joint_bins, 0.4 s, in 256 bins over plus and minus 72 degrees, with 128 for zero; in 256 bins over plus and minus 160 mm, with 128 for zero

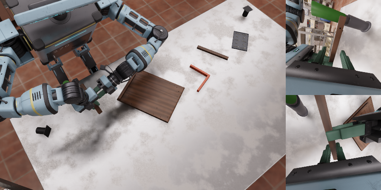R joints 127 36 -88 106 -77 75 70, 494 -76 925, -1 34 -94, 1 94 34, 18. L joints 95 34 -72 113 99 -35 61, 450 -66 923, -1 -94 -34, 0 34 -94, 46. Torso joints 337. Base. Camera 1039 -201 1961, -39 29 -88, 59 81 1

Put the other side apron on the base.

128 128 128 128 128 128 128 0 128 128 128 128 128 128 128 107 128 128 128 128
